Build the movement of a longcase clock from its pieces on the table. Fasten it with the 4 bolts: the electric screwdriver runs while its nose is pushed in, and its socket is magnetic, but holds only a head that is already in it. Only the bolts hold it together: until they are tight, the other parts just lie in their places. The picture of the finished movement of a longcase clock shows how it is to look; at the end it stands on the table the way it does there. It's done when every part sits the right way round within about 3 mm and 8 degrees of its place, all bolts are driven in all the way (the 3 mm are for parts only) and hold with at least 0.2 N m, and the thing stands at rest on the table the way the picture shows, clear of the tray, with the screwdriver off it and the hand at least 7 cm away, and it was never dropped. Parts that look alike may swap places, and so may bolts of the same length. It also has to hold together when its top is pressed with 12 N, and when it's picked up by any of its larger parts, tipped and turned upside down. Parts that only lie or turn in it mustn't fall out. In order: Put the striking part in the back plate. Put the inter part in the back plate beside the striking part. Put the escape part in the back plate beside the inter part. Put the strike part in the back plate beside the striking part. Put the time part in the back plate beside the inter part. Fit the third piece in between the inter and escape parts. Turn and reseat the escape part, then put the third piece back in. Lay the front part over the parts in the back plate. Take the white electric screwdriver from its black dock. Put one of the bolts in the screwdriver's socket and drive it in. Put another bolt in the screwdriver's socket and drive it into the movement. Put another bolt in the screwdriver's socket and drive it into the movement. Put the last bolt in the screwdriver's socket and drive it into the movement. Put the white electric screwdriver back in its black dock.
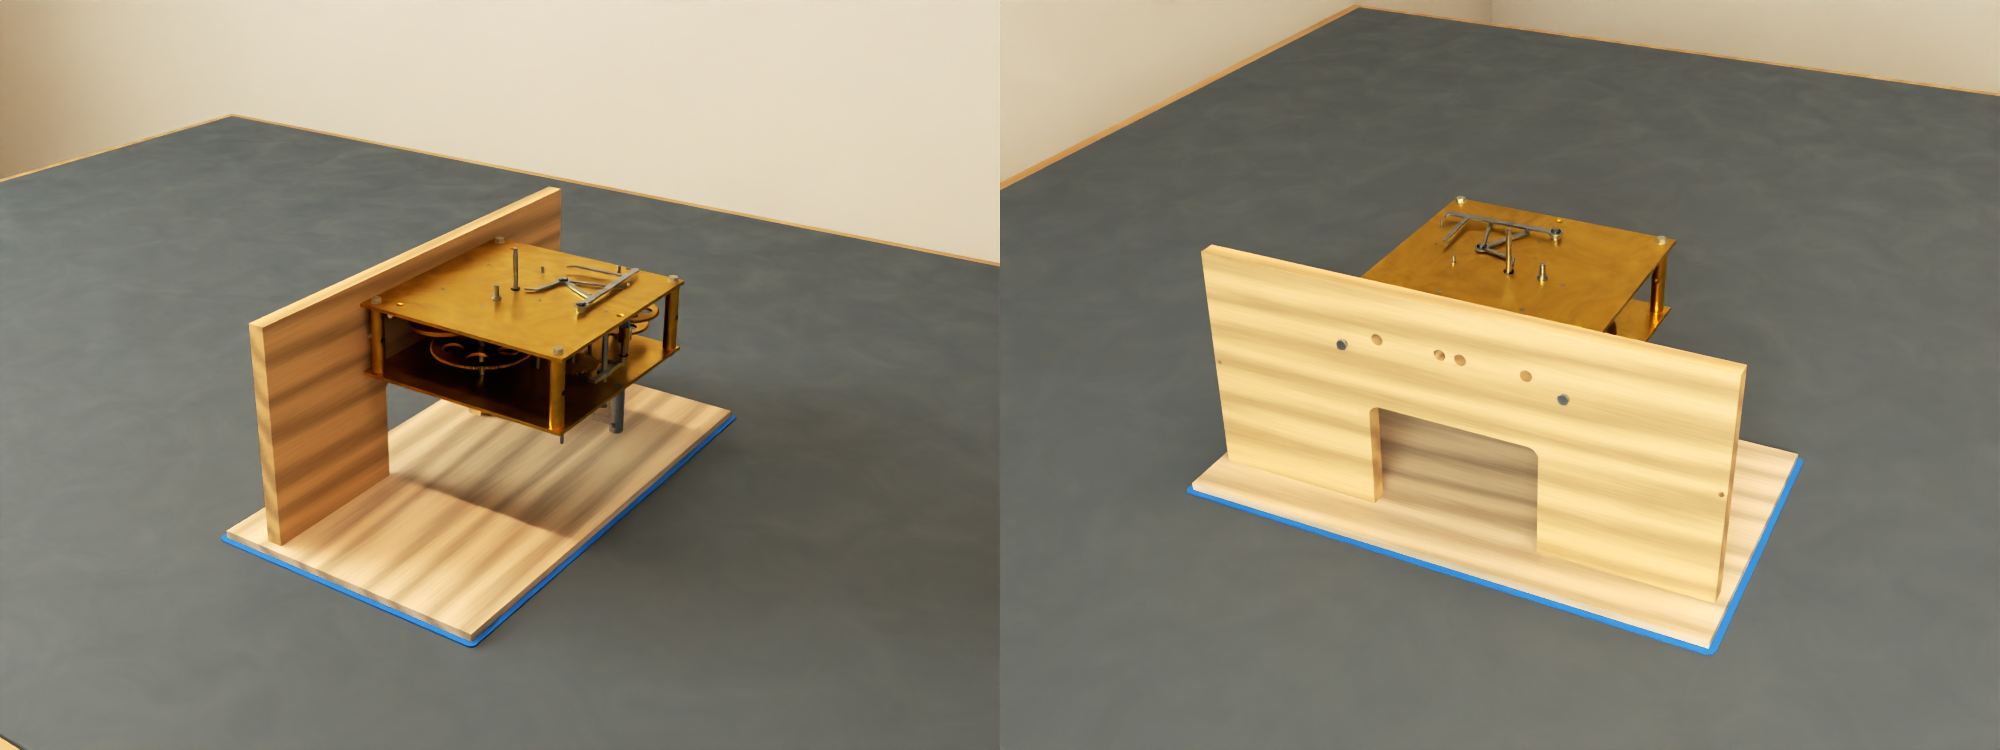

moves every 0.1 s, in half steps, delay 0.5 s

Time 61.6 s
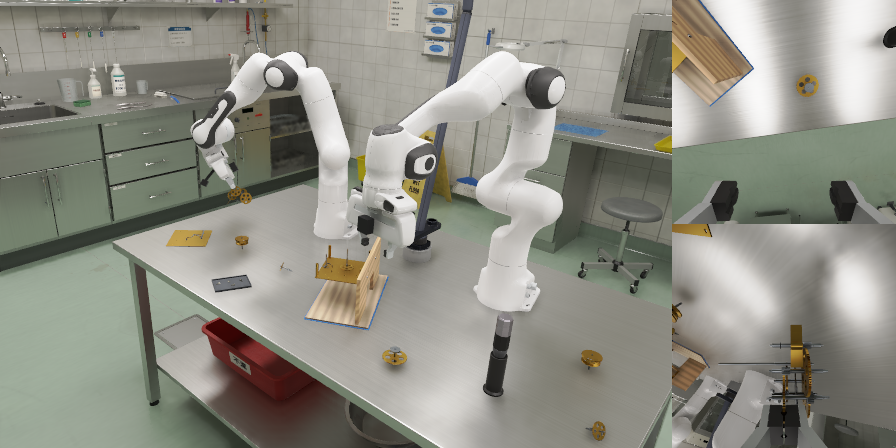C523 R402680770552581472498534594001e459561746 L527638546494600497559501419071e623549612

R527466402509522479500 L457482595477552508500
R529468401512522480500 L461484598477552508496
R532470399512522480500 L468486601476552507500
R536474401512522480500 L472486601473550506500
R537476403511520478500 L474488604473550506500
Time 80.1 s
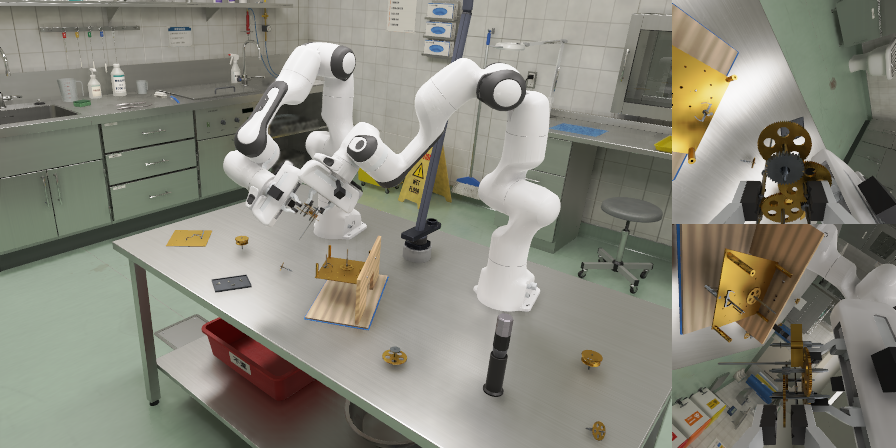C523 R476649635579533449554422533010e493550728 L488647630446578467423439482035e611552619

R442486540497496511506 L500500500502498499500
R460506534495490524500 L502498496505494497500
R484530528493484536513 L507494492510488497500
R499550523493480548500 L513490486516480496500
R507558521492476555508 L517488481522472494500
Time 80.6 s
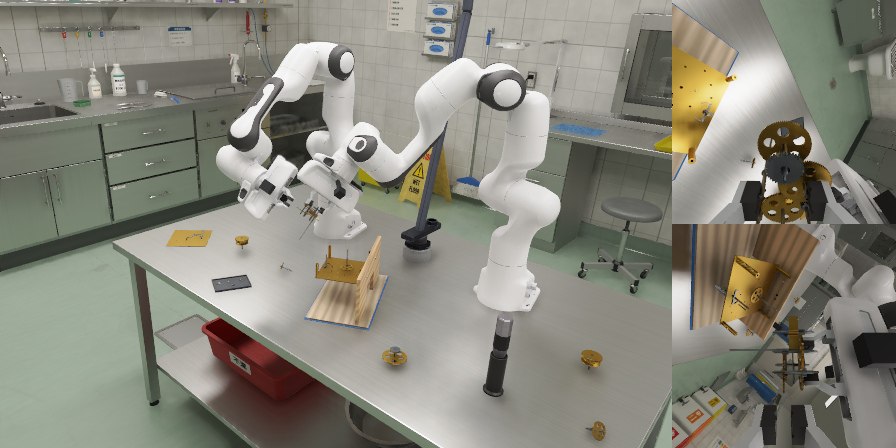C523 R468645640579533448554422533010e492549730 L488647630446578467423439482035e611552619

R511562519493472557500 L519486478526466492500
R511562519496470558506 L519486478527464491500
R511562519498468557500 L521488477529462490500
R511562519498464554504 L521488477527460491500
R510562517502462552500 L522490474526460490500
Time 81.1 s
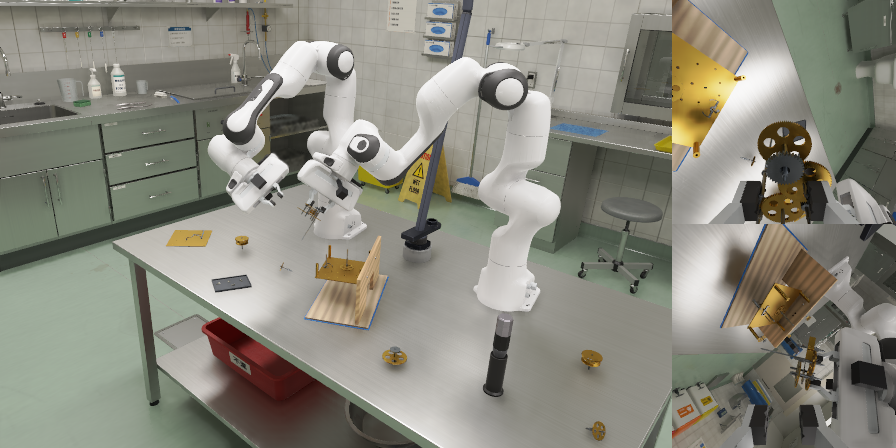C523 R459649648574549454567440543023e494549733 L489646629451581468423443471035e613551620

R507562517505460550503 L522490474524460489500
R506562515508458551500 L523494471523458487500
R505564513509458548500 L522494474522458485500
R507562512511458544500 L524494473519458485500
R505558513514460540500 L525496475519458485500
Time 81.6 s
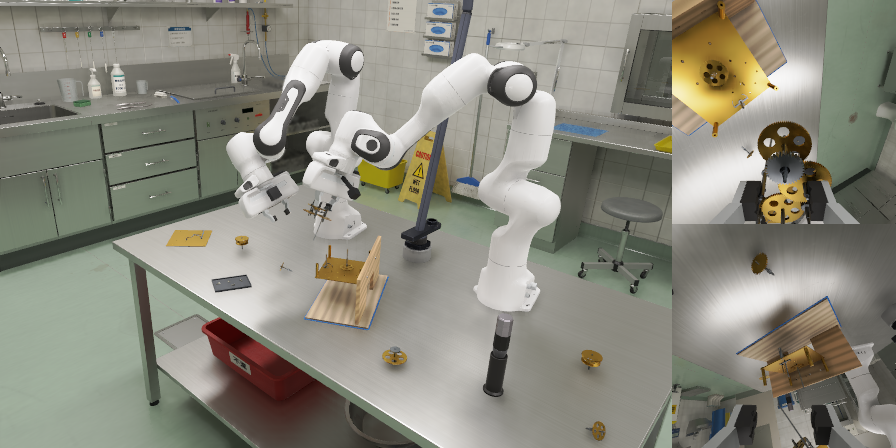C523 R462665653552579468572479566041e501548735 L495643623467592477436461434035e618550623

R503548510513464536500 L524502477517460486500
R501540506511470528500 L523510476516462484500
R501530502509478520500 L520524479514468485500
R501520502505486513500 L513534483512474489500
R501510502501492506500 L507544492506486494500
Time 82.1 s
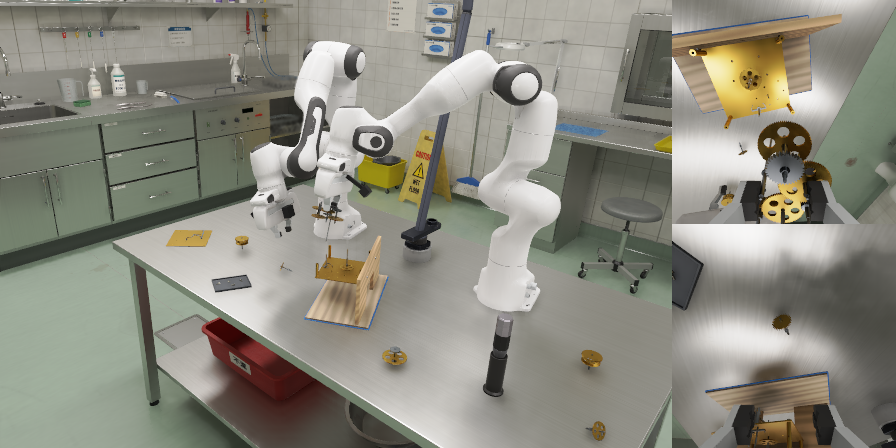C523 R463681657523597488547500588044e500549729 L501641616485598488464483408035e620550623

L502548496502494499500
L502548499
L501542502
L501524502
hold
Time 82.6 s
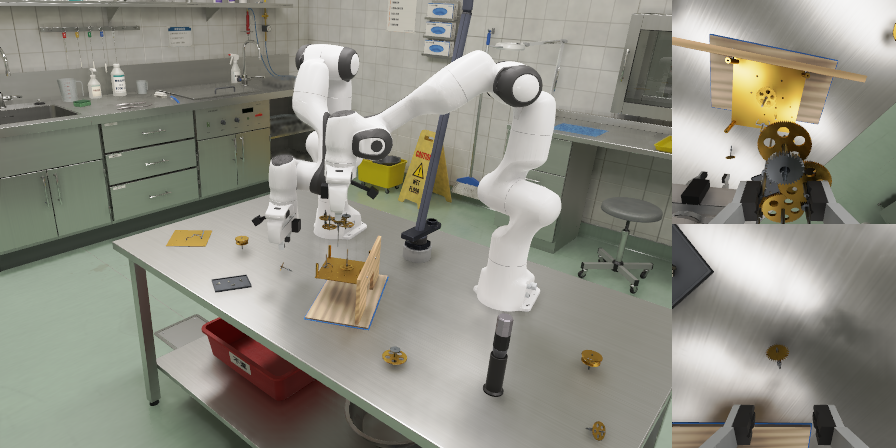C523 R464690659501600501524499597044e494551723 L507645610500600500494500400035e618550620

hold
hold
hold
hold
hold
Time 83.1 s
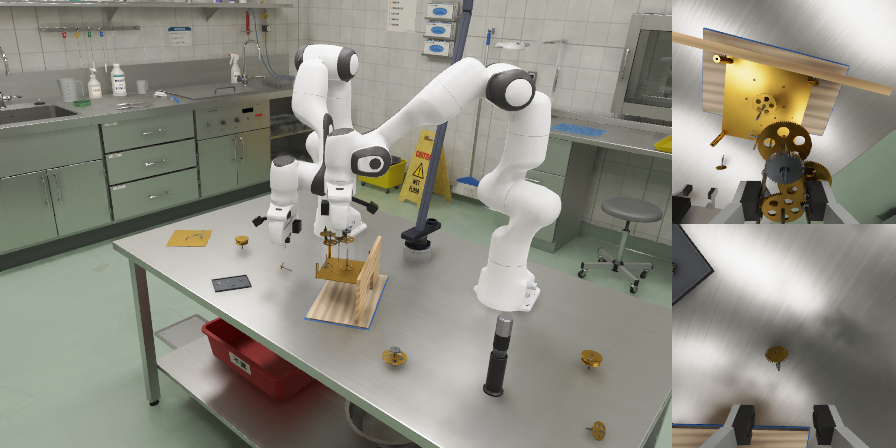C523 R464691659501600501522499597044e494551722 L507656610501600501497501400035e613551616

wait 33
L500502500
L498512501
L499522503502500499500
L499526503
L499524503
L500522500
L500520500
L499512498
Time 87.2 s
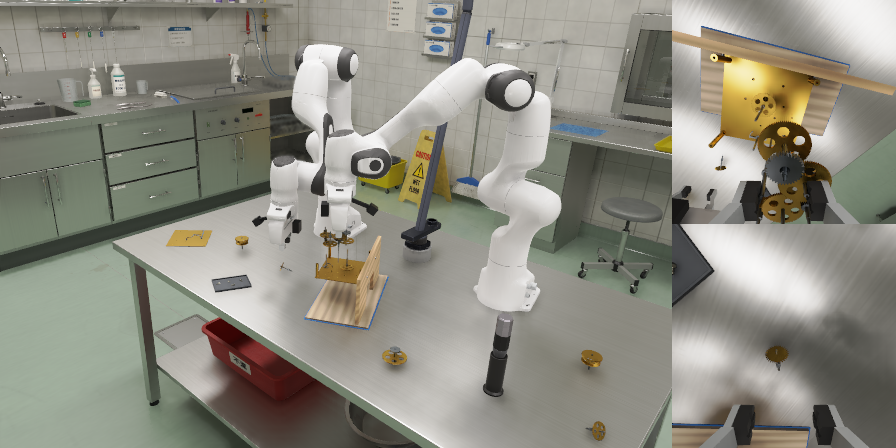C523 R464691659501600500522499597044e494551722 L507658610501600501497501400035e612551616

hold
hold
hold
hold
hold
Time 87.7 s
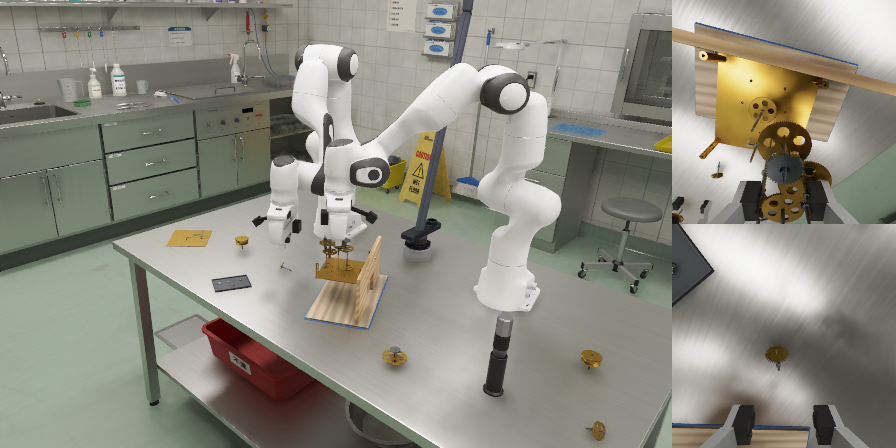C523 R464691659501600500522499597044e494551722 L507664610501600502497502400035e609552614

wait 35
L500500500500498500500
L500502500
L500504500
L500506500
hold
L500502500
hold
L500502500498500501500
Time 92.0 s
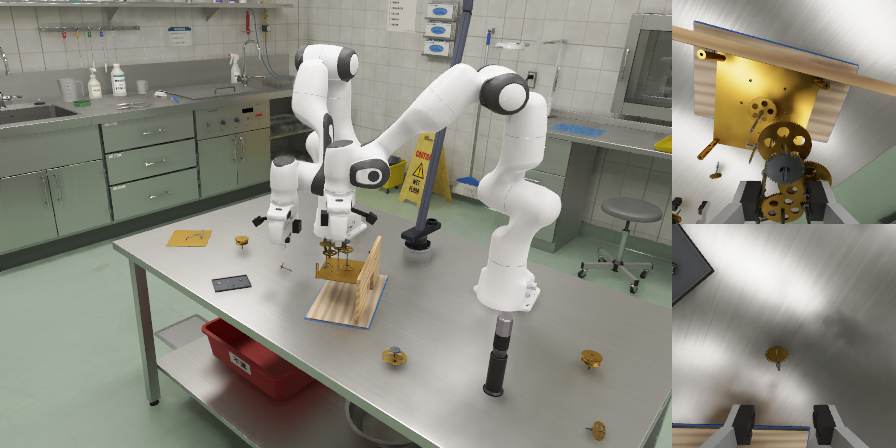C523 R464691659501600500522499597044e494551722 L507664610501600502498502400035e608553613

hold
hold
L500500500
hold
hold
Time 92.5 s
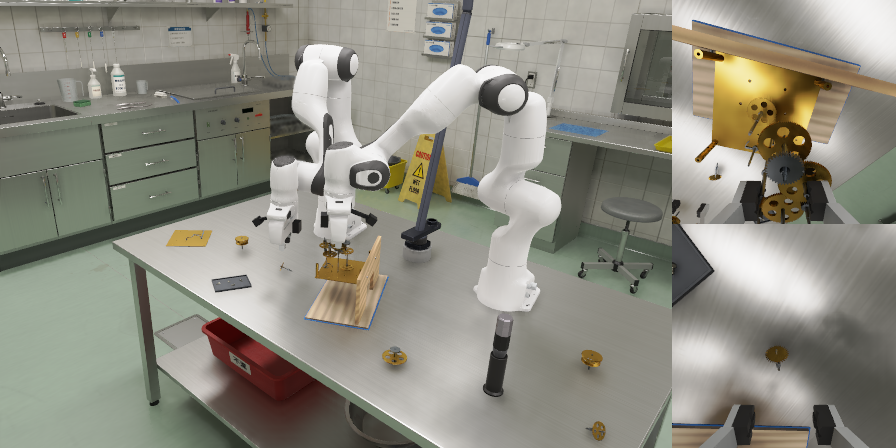C523 R464691659501600500522499597044e494551722 L507665610501600501498501400035e608553613

L500502500501500497500
L500502500502500499500
L500500500
L501500502501500502500
L501500502501500502500
L500500500499500503500
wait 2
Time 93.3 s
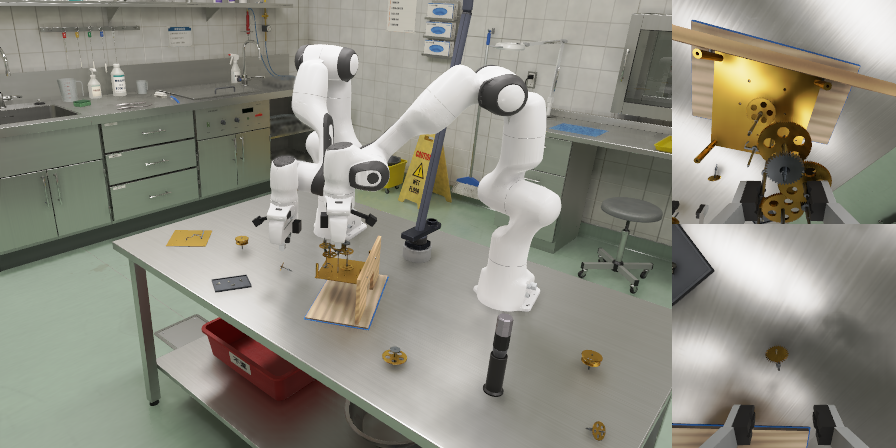C523 R464691659501600500522499597044e494551722 L507666610501600502498502400035e607553613

L500500500499500498500
hold
hold
hold
hold
hold
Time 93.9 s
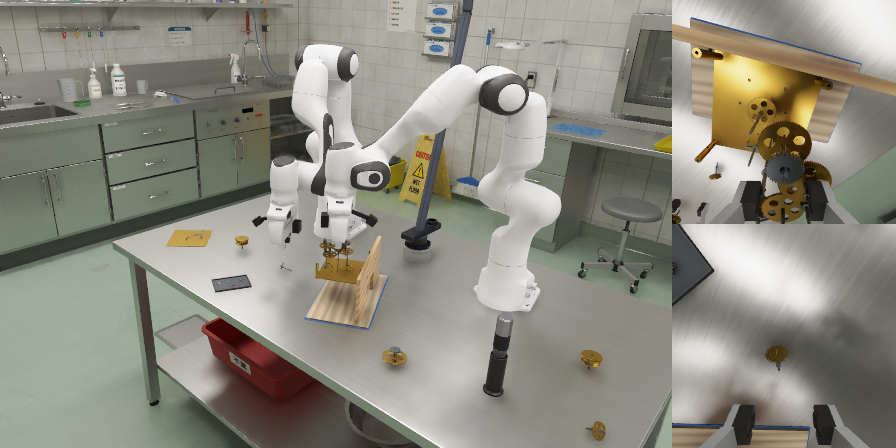C523 R464691659501600500522499597044e494551722 L507666610500600502498502400035e608553613

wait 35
L500498500
L499496498
L499496498
hold
L500500500
hold
L500502500
hold
hold
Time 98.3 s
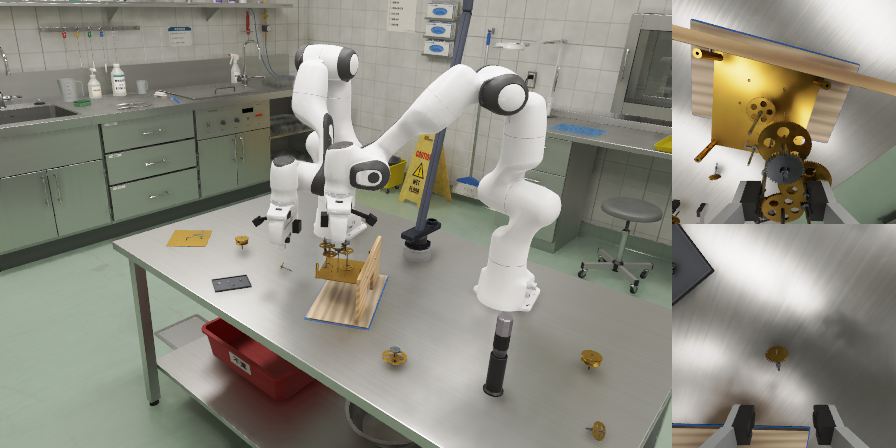C523 R464691659501600500522499597044e494551722 L507665610500600501498501400035e608553613

L500500500
hold
L500502500
hold
hold
L500500500502500499500
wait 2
L501502502501500502500
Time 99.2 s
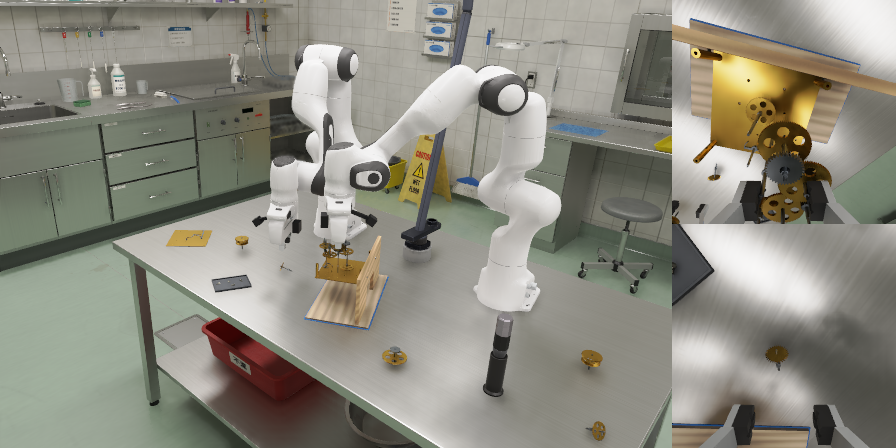C523 R464691659501600500522499597044e494551722 L507666610500600501498501400035e608553613

hold
L500502500499500503500
hold
L500500500499500498500
hold
